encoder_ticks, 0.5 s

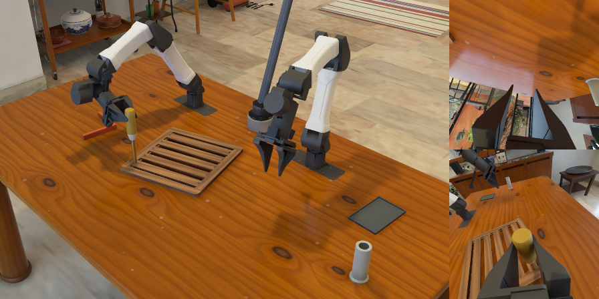R joints 2 32 80 59 24 99, 486 -111 189, 3 92 -40, 100 -3 0, 31. L joints -13 -18 118 45 91 1, 347 366 148, 56 14 -81, -24 97 0, 40. Camera 1321 1198 1026, -58 -61 -54, -72 69 -2
2071,2415,2961,2717,2317,3178,31,1904,1838,3394,2556,3081,2057,40

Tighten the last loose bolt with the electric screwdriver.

2068,2419,2965,2717,2311,3169,21,1904,1838,3394,2556,3081,2057,40
